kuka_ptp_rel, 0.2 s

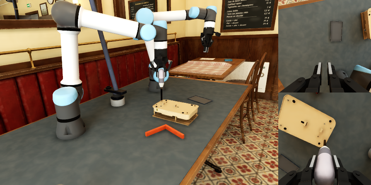R joints 46 7 98 106 90 109, 333 57 999, 0 -1 -100, -89 -45 0, 33. L joints -45 -14 103 78 80 -63, 428 538 1092, -1 -26 -97, -29 -93 25, 11. Camera 913 -887 1257, -59 74 -32, 79 61 -6

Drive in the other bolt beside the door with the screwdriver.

R: PTP_REL {A1 0.05, A2 0.24, A3 0.27, A4 0.50, A5 0.00, A6 0.05}
R: GRIP(23.4)
